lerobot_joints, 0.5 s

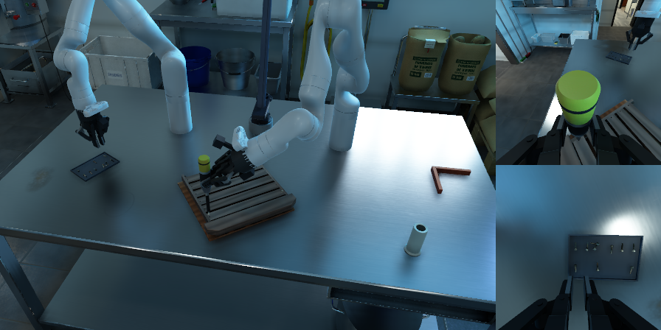R joints -71 33 -37 120 27 37 79, 316 -557 83, 0 7 -100, 89 -45 -3, 15. L joints 18 42 4 94 -78 52 -56, 577 -54 193, 11 -80 -59, -99 -13 -1, 31. Camera 1415 218 914, -78 -15 -61, -19 98 0
{"right_j1.pos": -71.0, "right_j2.pos": 33.1, "right_j3.pos": -36.7, "right_j4.pos": 120.5, "right_j5.pos": 26.6, "right_j6.pos": 37.5, "right_j7.pos": 79.4, "right_grip.pos": 18, "left_j1.pos": 18.0, "left_j2.pos": 42.0, "left_j3.pos": 3.6, "left_j4.pos": 93.5, "left_j5.pos": -77.8, "left_j6.pos": 51.8, "left_j7.pos": -56.2, "left_grip.pos": 37}

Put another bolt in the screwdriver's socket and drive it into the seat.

{"right_j1.pos": -65.0, "right_j2.pos": 34.7, "right_j3.pos": -28.5, "right_j4.pos": 124.4, "right_j5.pos": 34.1, "right_j6.pos": 28.6, "right_j7.pos": 72.1, "right_grip.pos": 18, "left_j1.pos": 17.9, "left_j2.pos": 42.0, "left_j3.pos": 3.6, "left_j4.pos": 93.5, "left_j5.pos": -77.8, "left_j6.pos": 51.9, "left_j7.pos": -56.2, "left_grip.pos": 0}
